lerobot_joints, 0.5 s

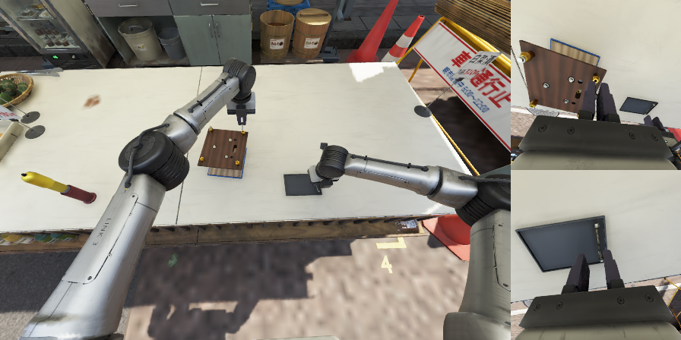R joints 76 51 -99 110 68 -77 62, 476 -257 62, 8 -10 -99, 3 -99 10, 26. L joints 82 -1 -77 38 74 -93 38, 686 29 183, -1 3 -100, 1 -100 -3, 7. Torso joints 299. Base. Head -2 63. Camera 223 -3 668, 45 -2 -89, -4 -100 0
{"right_j1.pos": 76.0, "right_j2.pos": 50.5, "right_j3.pos": -99.4, "right_j4.pos": 110.3, "right_j5.pos": 67.5, "right_j6.pos": -77.3, "right_j7.pos": 62.2, "right_grip.pos": 27, "left_j1.pos": 82.2, "left_j2.pos": -0.9, "left_j3.pos": -76.8, "left_j4.pos": 37.8, "left_j5.pos": 73.8, "left_j6.pos": -93.0, "left_j7.pos": 37.9, "left_grip.pos": 8, "t1.pos": 298.9, "forward.pos": 0.0, "left.pos": 0.0, "turn_left.pos": 0.0, "pan.pos": -2.4, "tilt.pos": 63.0}

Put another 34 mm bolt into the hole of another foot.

{"right_j1.pos": 74.6, "right_j2.pos": 50.3, "right_j3.pos": -100.9, "right_j4.pos": 109.3, "right_j5.pos": 64.7, "right_j6.pos": -76.8, "right_j7.pos": 59.2, "right_grip.pos": 28, "left_j1.pos": 82.2, "left_j2.pos": -1.2, "left_j3.pos": -76.9, "left_j4.pos": 37.1, "left_j5.pos": 73.7, "left_j6.pos": -93.0, "left_j7.pos": 37.5, "left_grip.pos": 5, "t1.pos": 299.0, "forward.pos": 0.0, "left.pos": 0.0, "turn_left.pos": 0.0, "pan.pos": -2.4, "tilt.pos": 63.0}
